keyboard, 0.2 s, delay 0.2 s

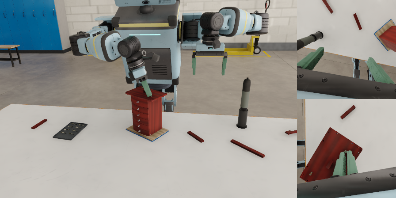R -13 368 950, 33 94 -1, 6 -3 -100, 6. L 247 302 1003, 0 100 0, -98 0 19, 110. Base. Camera 575, -1 38 92, 100 4 0

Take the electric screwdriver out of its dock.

R> x6
